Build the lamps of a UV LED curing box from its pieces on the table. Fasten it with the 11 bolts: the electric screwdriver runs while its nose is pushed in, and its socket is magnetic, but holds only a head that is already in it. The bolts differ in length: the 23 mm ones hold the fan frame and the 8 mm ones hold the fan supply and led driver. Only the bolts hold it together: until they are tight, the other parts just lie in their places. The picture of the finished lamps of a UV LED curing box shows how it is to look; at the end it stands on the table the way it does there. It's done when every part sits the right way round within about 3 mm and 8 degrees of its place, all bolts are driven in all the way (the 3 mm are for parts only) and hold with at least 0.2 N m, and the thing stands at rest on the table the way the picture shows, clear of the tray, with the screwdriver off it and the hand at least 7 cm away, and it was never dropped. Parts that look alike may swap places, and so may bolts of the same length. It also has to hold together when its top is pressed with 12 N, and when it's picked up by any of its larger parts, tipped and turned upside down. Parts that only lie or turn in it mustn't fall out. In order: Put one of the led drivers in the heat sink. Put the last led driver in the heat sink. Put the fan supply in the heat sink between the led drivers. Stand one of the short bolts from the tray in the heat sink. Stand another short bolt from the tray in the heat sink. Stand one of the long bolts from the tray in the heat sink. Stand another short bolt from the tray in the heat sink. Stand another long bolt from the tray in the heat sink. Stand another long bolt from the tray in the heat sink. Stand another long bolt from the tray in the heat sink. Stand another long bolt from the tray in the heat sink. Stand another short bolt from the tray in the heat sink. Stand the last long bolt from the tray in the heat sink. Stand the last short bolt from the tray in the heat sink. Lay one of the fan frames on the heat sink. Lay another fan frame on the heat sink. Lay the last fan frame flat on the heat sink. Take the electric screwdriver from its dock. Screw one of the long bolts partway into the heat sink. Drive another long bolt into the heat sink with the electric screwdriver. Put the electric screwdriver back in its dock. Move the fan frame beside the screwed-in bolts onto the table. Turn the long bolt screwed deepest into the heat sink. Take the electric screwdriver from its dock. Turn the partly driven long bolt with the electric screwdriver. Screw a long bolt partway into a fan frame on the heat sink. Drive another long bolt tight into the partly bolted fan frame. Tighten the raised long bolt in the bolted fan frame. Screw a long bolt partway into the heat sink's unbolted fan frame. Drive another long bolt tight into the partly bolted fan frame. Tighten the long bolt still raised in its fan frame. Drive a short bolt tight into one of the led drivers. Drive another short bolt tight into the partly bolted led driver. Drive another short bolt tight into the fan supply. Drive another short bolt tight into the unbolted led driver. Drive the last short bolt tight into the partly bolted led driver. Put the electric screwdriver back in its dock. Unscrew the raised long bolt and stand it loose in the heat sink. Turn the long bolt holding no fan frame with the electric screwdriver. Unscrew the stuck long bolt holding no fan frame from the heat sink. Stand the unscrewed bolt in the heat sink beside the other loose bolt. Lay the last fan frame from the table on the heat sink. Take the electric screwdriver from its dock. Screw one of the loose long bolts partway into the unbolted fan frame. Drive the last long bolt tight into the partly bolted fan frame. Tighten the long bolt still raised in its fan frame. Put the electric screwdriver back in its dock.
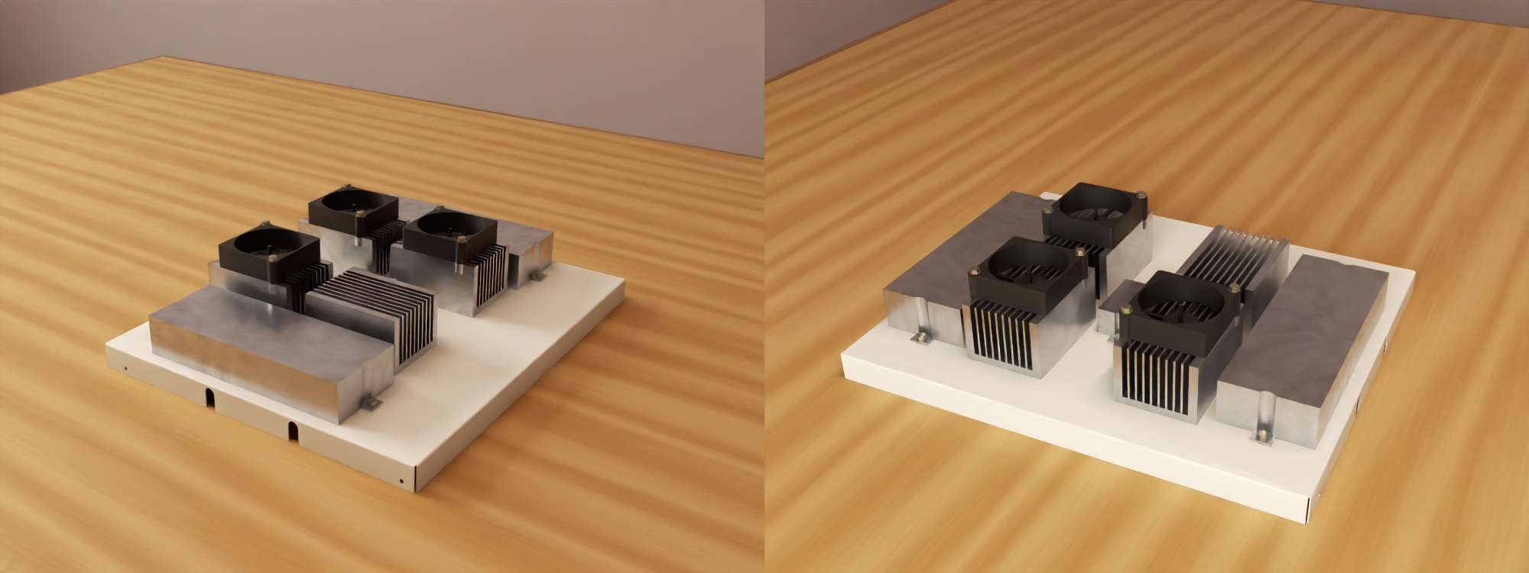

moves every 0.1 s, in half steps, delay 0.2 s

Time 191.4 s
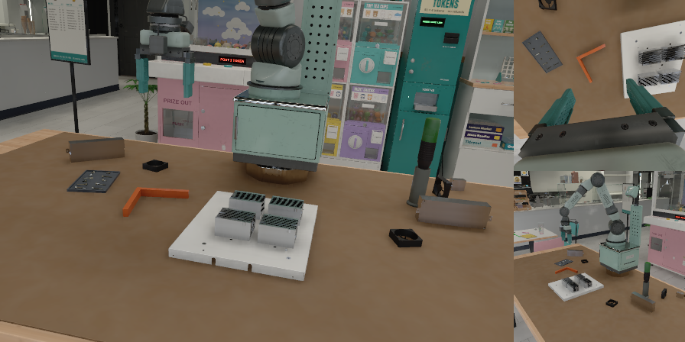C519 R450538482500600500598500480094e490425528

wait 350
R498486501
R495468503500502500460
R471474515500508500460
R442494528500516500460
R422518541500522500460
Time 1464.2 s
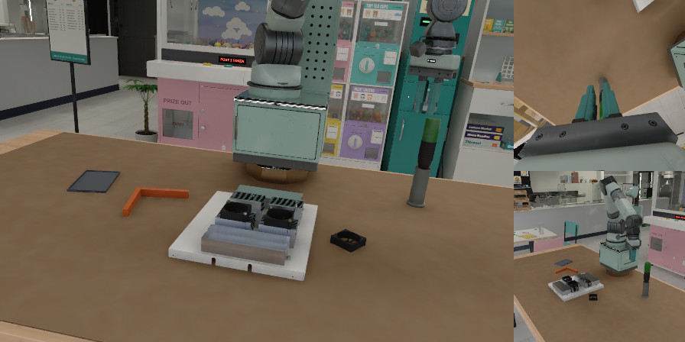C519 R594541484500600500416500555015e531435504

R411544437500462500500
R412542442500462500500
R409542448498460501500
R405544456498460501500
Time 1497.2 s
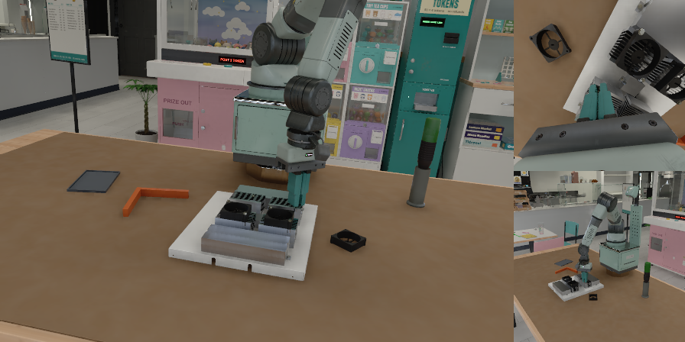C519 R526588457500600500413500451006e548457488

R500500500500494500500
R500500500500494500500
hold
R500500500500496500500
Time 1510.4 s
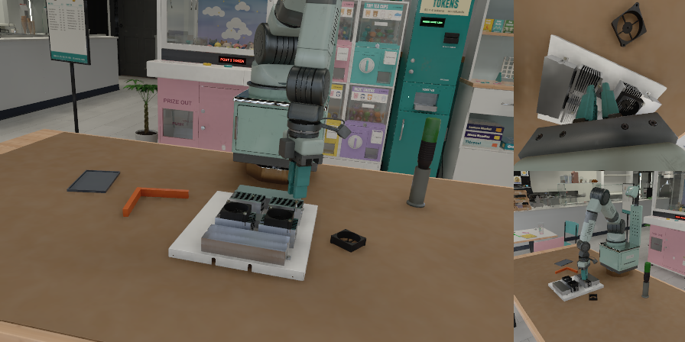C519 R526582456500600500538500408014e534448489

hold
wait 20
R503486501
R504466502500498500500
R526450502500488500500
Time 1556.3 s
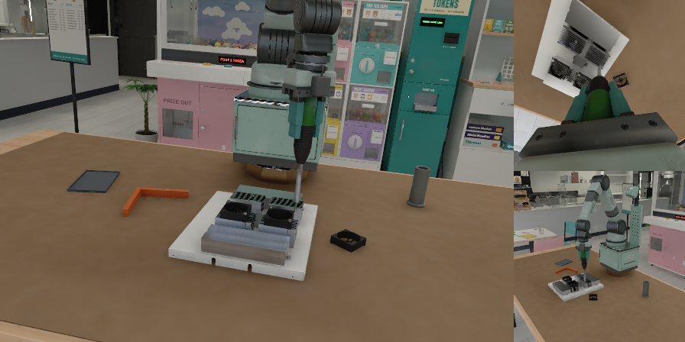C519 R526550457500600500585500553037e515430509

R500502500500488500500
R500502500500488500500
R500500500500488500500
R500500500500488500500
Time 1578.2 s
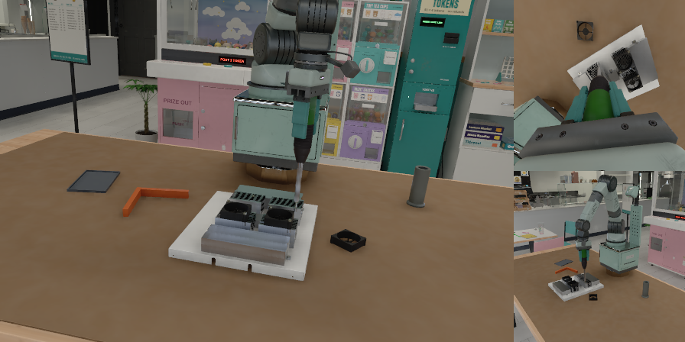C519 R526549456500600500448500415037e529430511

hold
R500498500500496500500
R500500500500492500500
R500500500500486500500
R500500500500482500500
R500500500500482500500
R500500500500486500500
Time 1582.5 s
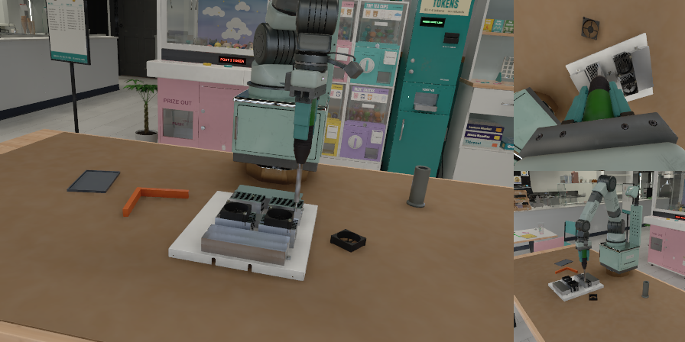C519 R526550456500600500462500408037e528430511

R500496500500490500500
R500496500500490500500
R500496500500488500500
R500496500500488500500
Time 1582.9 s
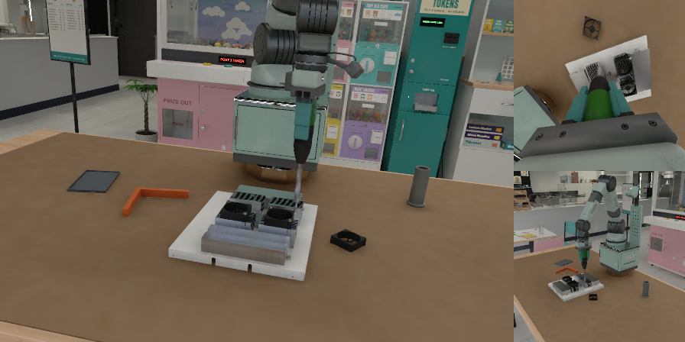C519 R526550456500600500468500405037e527430511

R500496500500488500500
R500496500500488500500
R500496500500488500500
R501496502500486500500
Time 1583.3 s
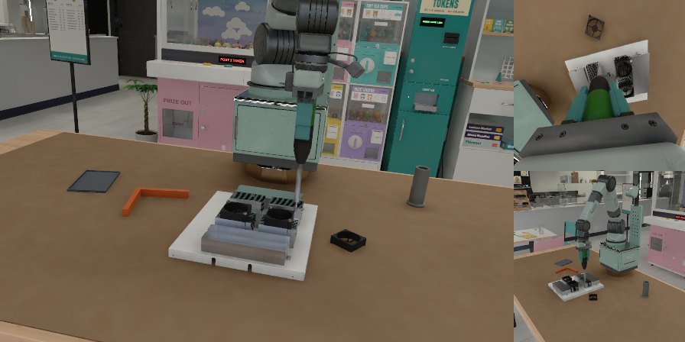C519 R526550457500600500476500403037e527430511

R500496500500486500500
R500496500500488500500
R500496500502488499500
R500496500500488500500
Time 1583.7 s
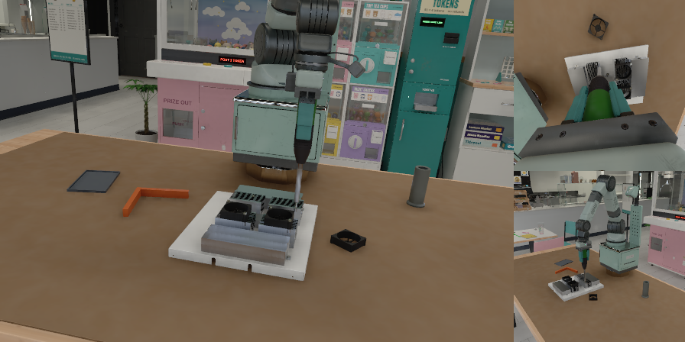C519 R526550457500600500485500401037e526430511

R500496500500488500500
R500496500500488500500
R500496500500488500500
R500496500500488500500
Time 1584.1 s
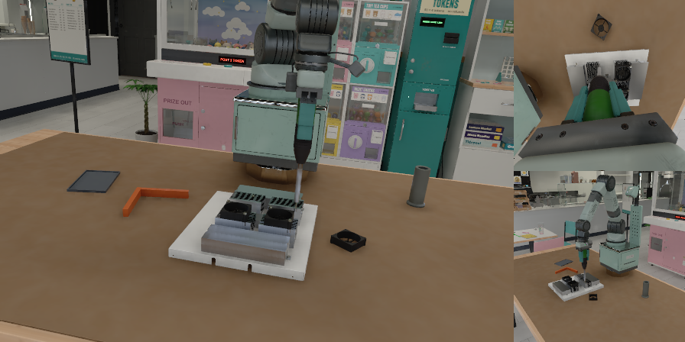C519 R526550457500600500494500400037e525430511

R500496500500486500500
R500496500500486500500
R500496500500488500500
R500496500500488500500
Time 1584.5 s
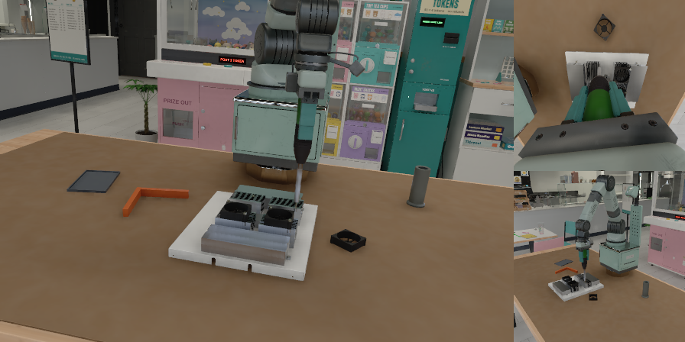C519 R526550457500600500503500400037e525430511

R500496500500488500500
R500496500500488500500
R498494501500488500500
R498496501500488500500
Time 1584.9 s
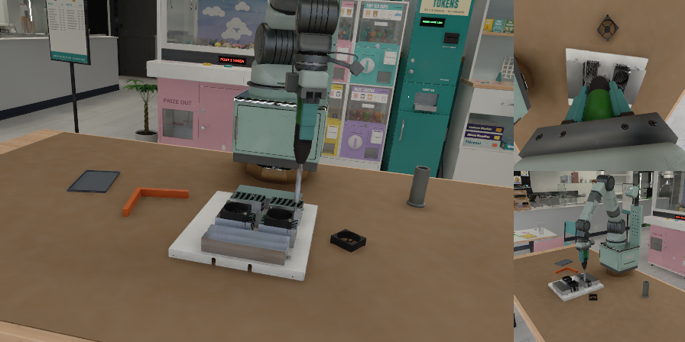C519 R526550457500600500512500401037e524430511

R500496500500486500500
R500496500501486502500
R500496500500488500500
R500496500500488500500
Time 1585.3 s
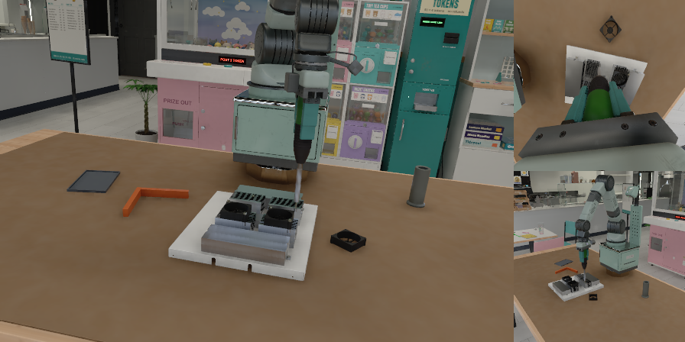C519 R526550457500600500521500402037e523430511

R500496500501488502500
R500496500500488500500
R500496500500488500500
R500496500500488500500
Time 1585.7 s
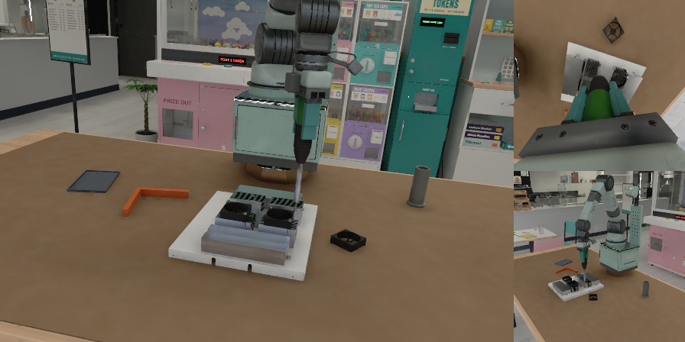C519 R526550457500600500529500404037e523430511

R500496500501486502500
R500498500500486500500
R500498500500488500500
R500498500500488500500
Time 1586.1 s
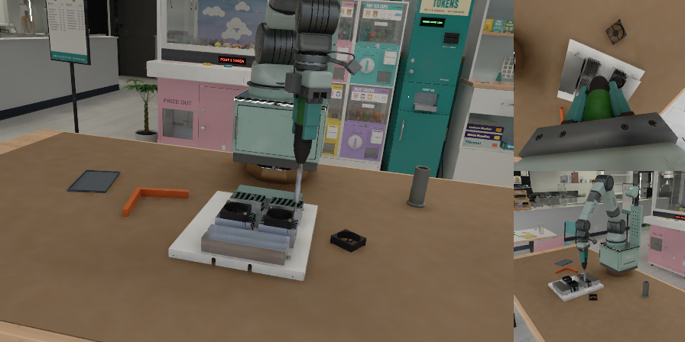C519 R526550457500600500538500408037e522430510

R500496500500488500500
R500496500500486500500
R500496500500488500500
R499496498500488500500
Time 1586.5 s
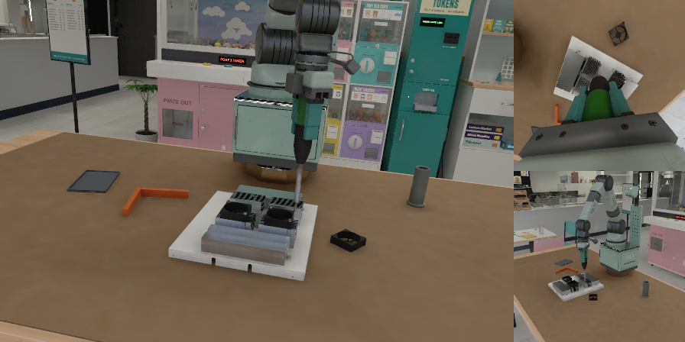C519 R526550457500600500546500411037e522430510

R499496498500488500500
R500496500500488500500
R500496500498486501500
R500496500500486500500
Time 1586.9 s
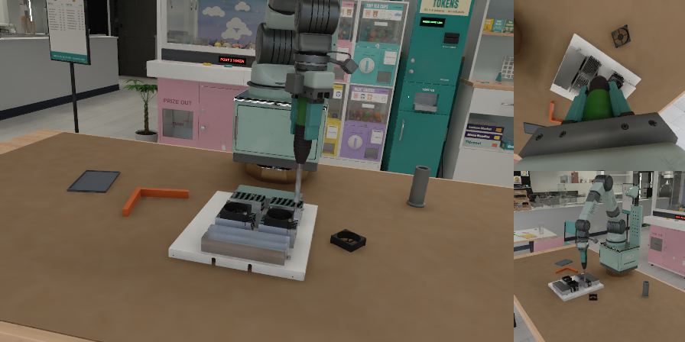C519 R526550456500600500554500416037e521430510

R500496500500488500500
R500496500500488500500
R500496500500488500500
R500496500500488500500
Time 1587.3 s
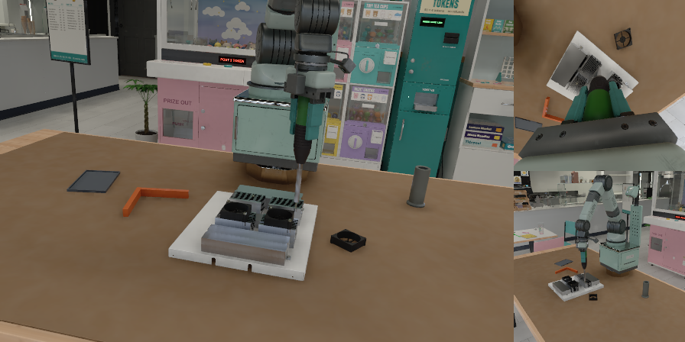C519 R526550457500600500561500421037e520430510

R500496500500488500500
R498496501500486500500
R498496501500486500500
R500496500500488500500
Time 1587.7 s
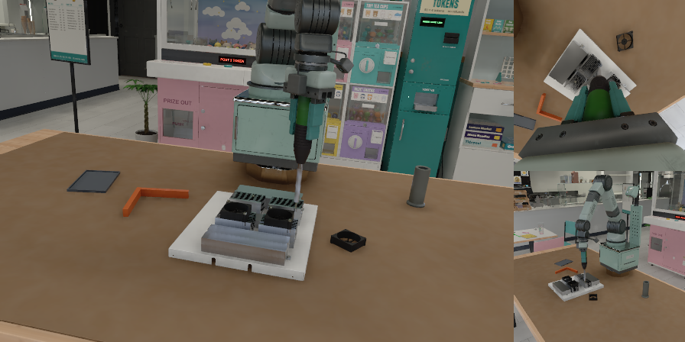C519 R526550457500600500568500426037e520430510

R500496500501488502500
R500496500501488502500
R500496500500488500500
R500496500500486500500
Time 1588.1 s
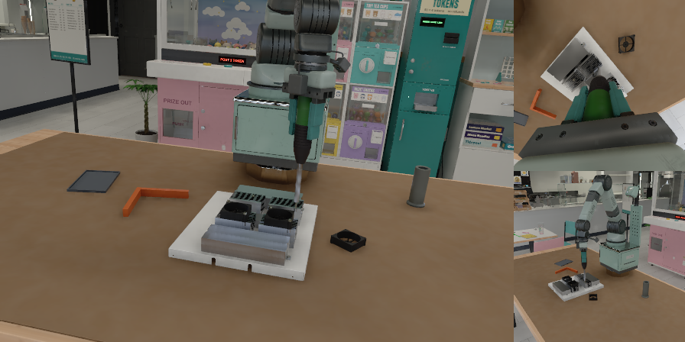C519 R526550457500600500574500433037e519430510

R500496500500486500500
R500496500500488500500
R498496501500488500500
R501496502500488500500
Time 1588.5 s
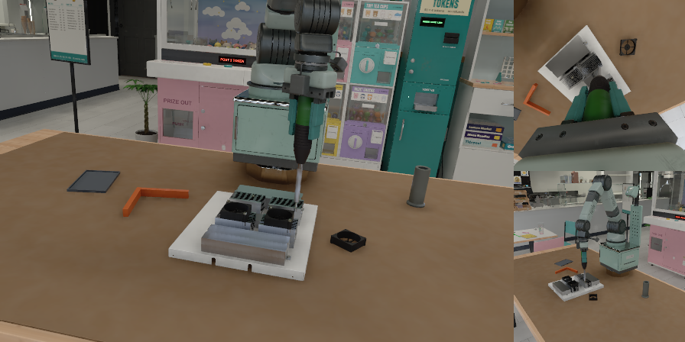C519 R526550457500600500580500440037e518430510

R501496502500488500500
R500496500501488502500
R500496500500486500500
R500496500500488500500
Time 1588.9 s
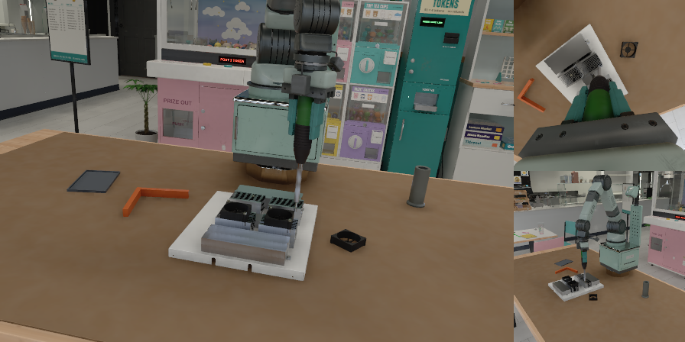C519 R526550457500600500585500447037e518430510

R500496500500488500500
R500496500500486500500
R498496501500488500500
R500496500500488500500
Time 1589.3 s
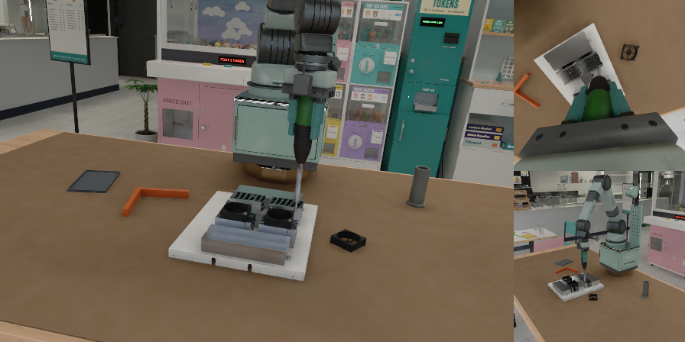C519 R526550457500600500589500455037e517430510

R500496500500488500500
R500496500501488502500
R500496500500488500500
R499496498500488500500
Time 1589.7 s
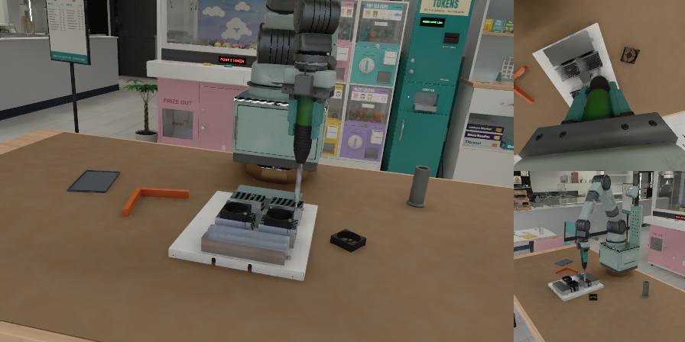C519 R526550457500600500593500463037e517430510

R499496498500486500500
R500496500500486500500
R500496500500488500500
R500496500500488500500
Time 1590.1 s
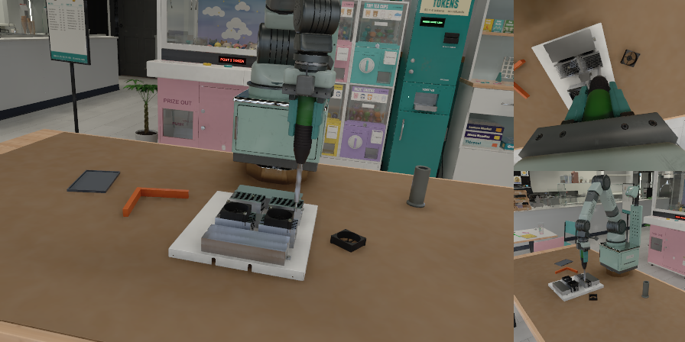C519 R526550457500600500596500472037e516430510

R500496500500490500500
hold
hold
hold
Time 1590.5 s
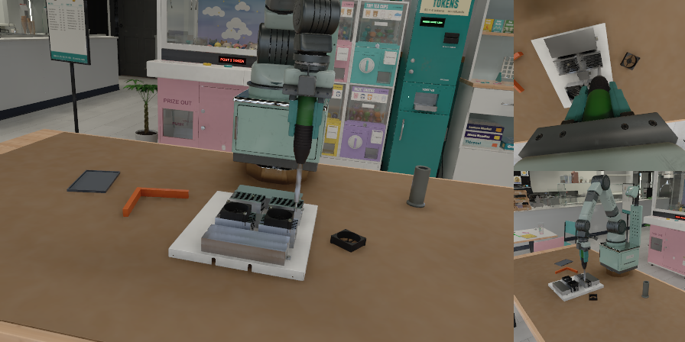C519 R526550457500600500598500480037e515430510

hold
hold
hold
R500496500500496500500
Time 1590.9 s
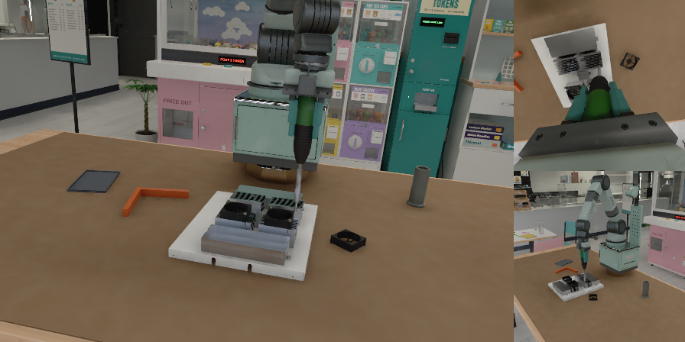C519 R526550457500600500598500480037e515430510

R500496500500492500500
R498496501500490500500
R498496501500488500500
R500496500501486502500
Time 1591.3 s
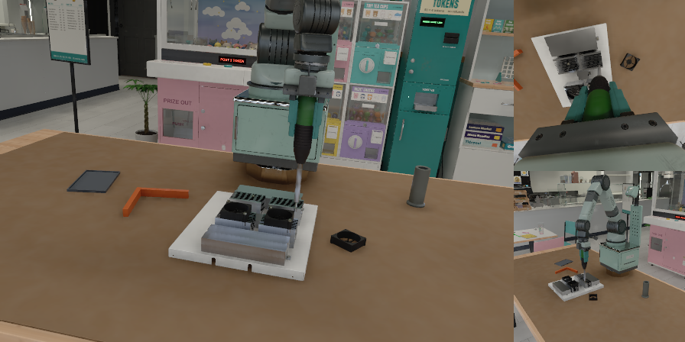C519 R526550457500600500599500483037e515430510

R500496500501486502500
R500496500501488502500
R500496500500488500500
R500496500500488500500
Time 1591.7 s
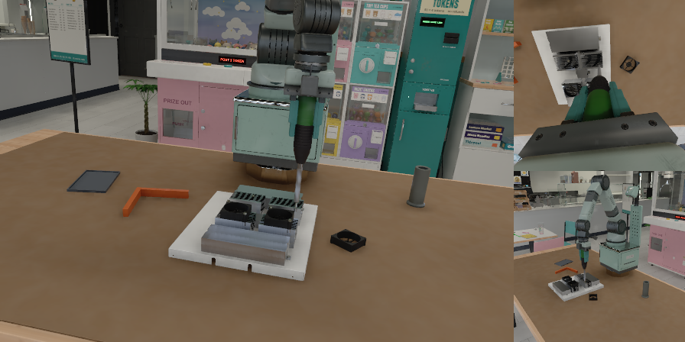C519 R526550457500600500600500492037e514430510

R498496501500488500500
R500496500500488500500
R499496498500486500500
R500496500501486502500
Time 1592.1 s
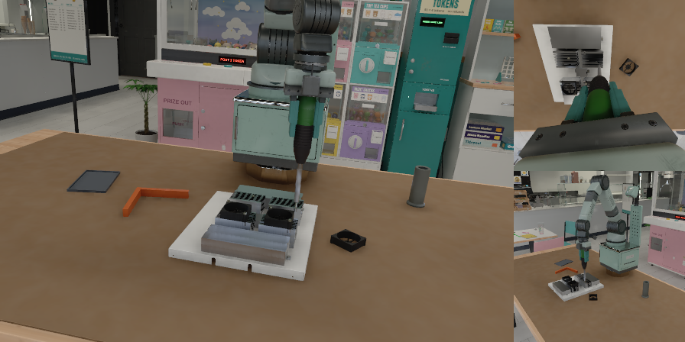C519 R526550457500600500600500501037e514430510

R500496500500488500500
R500496500498488501500
R500496500500488500500
R500496500500488500500
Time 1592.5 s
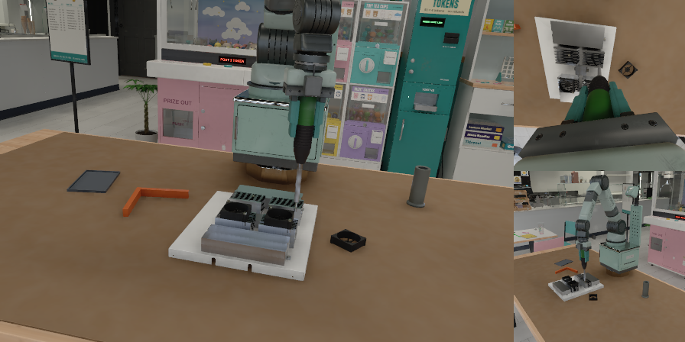C519 R526550457500600500600500510037e513430509

R500496500500488500500
R500496500500486500500
R500496500500486500500
R500496500500488500500
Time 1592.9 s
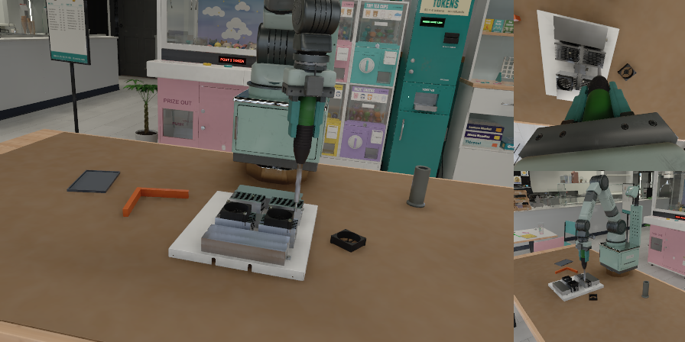C519 R526550457500600500598500519037e512430509

R500496500500488500500
R500498500500488500500
R500498500500488500500
R500498500500488500500
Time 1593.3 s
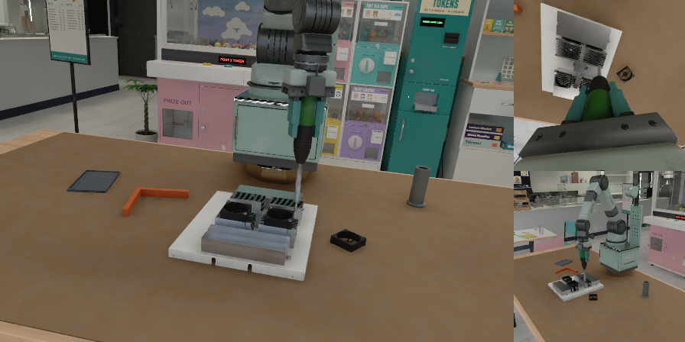C519 R526550457500600500596500528037e512430509

R500498500500486500500
R500498500500486500500
R498496501500488500500
R500496500498488501500
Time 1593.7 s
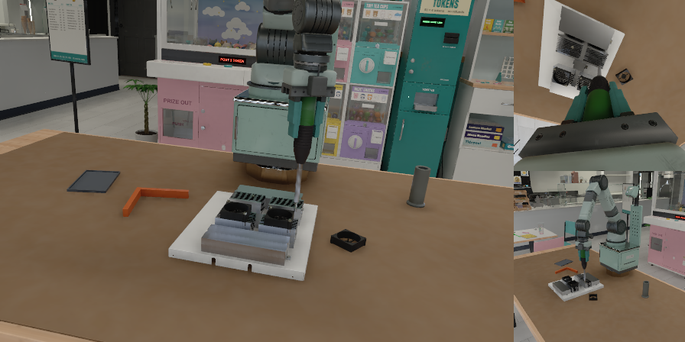C519 R526550457500600500593500536037e511430509

R500496500500488500500
R500496500500488500500
R498496501500488500500
R498496501500486500500
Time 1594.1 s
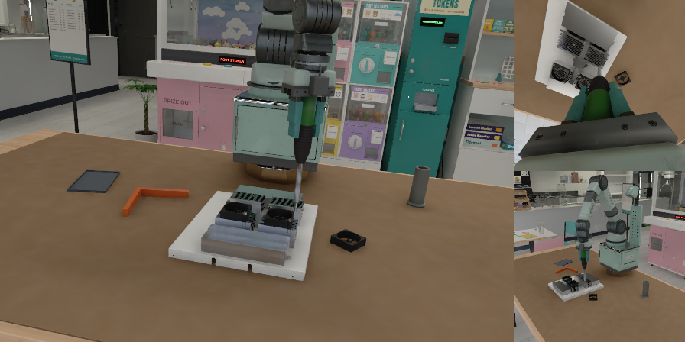C519 R526550457500600500590500544037e511430509

R498496501500488500500
R500496500501488502500
R500496500501488502500
R500496500501486502500
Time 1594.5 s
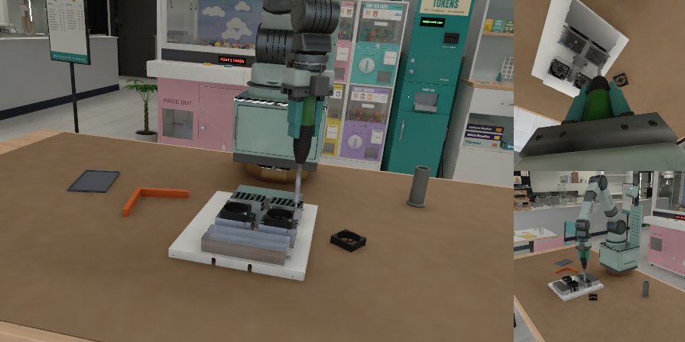C519 R526550457501600500585500552037e510430509

R500496500500486500500
R500496500500488500500
R500496500500488500500
R500496500500488500500
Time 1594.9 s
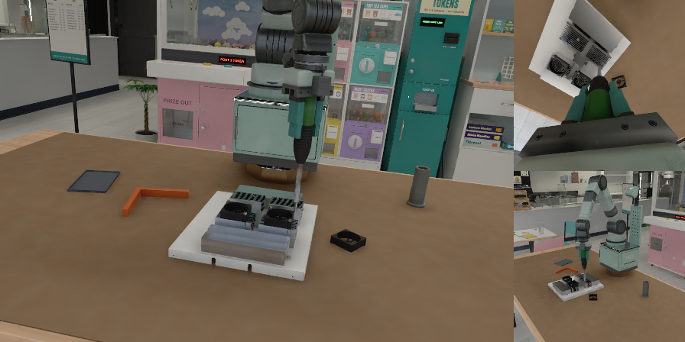C519 R526550457500600500580500560037e509430509

R500496500500488500500
R500496500500488500500
R500496500500486500500
R500496500500486500500
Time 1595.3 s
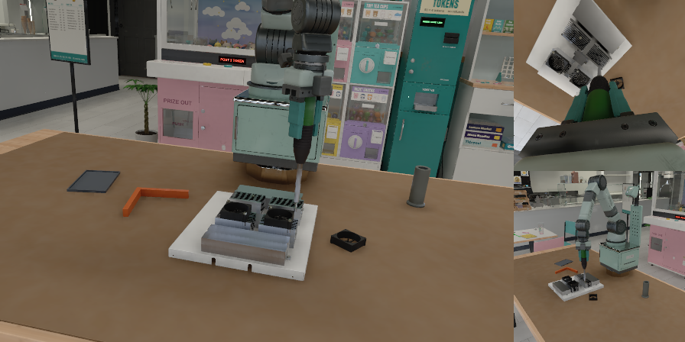C519 R526550457500600500575500566037e509430509

R500496500500488500500
R500496500500488500500
R500496500500488500500
R500496500501488502500
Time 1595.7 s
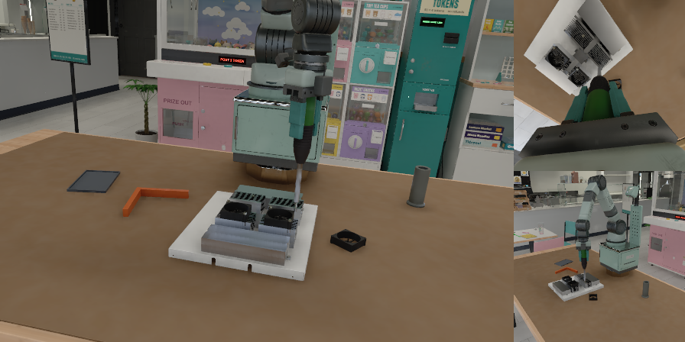C519 R526550457500600500568500573037e508431509

R500496500500488500500
R500496500500488500500
R500496500500488500500
R502496499500488500500
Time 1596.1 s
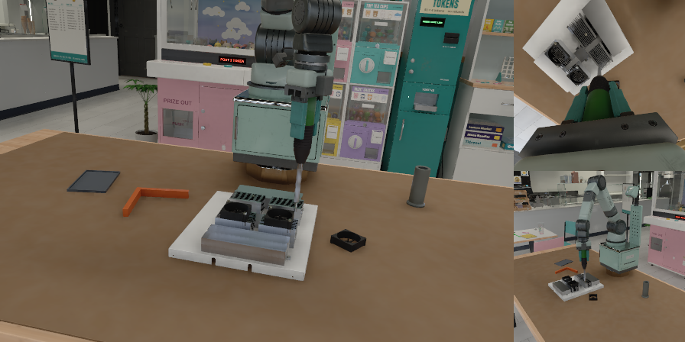C519 R526550457500600500562500579037e507431509

R500496500500490500500
R500496500500492500500
R499496498500494500500
hold
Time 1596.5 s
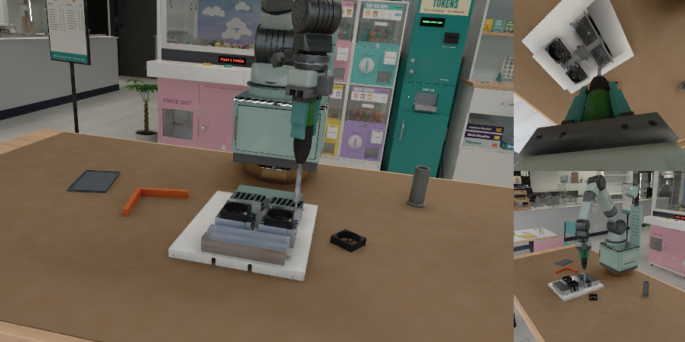C519 R526550457500600500555500583037e507431508

hold
hold
hold
R500496500
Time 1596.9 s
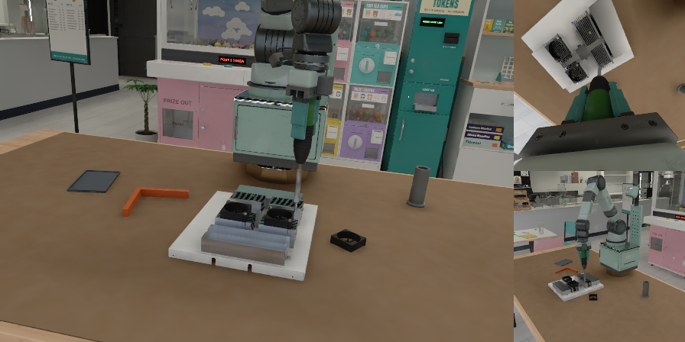C519 R526550456500600500554500584037e506431508

hold
hold
hold
hold
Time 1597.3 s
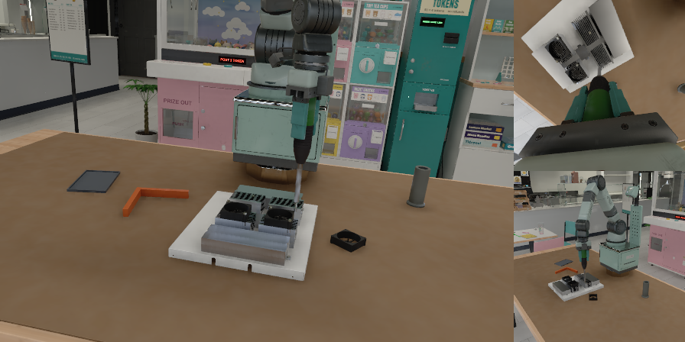C519 R526550457500600500554500584037e507431508

hold
R500490500
R500484500
R500478500
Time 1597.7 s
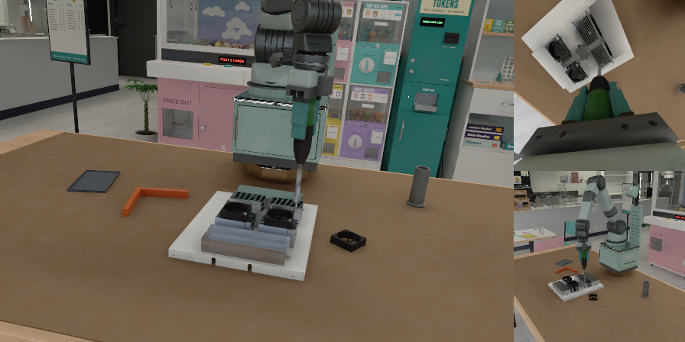C519 R526550457500600500554500584037e507431508

R498480501
R500480500
R502480499
R503486501
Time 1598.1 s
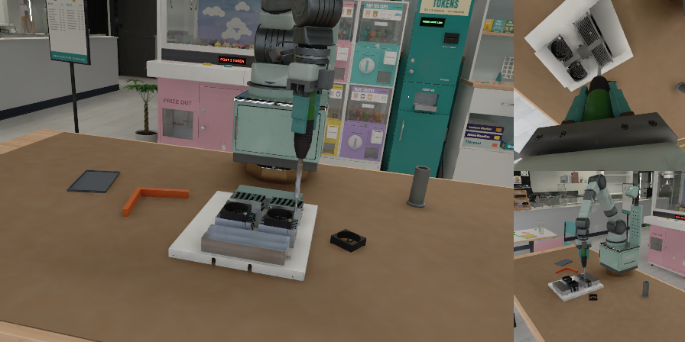C519 R526546457500600500554500584037e507429511

hold
R500498500
hold
hold
